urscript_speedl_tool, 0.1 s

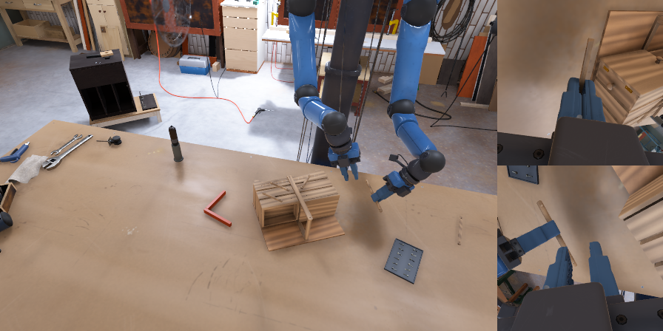R 352 726 758, 40 91 -11, -87 42 25, 22. L 462 825 741, -56 82 4, -82 -55 -18, 5. Base. Camera 948, -1 67 75, 100 1 0

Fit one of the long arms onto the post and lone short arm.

speedl(in_tool([0.000, 0.000, 0.000, 0.00, 0.00, 0.00]), a=5) # right
rq_move(194) # right
speedl(in_tool([0.012, 0.130, 0.008, -0.56, -0.23, 0.36]), a=5) # left
rq_move(240) # left
set_base([0.000, 0.000, 0.00])
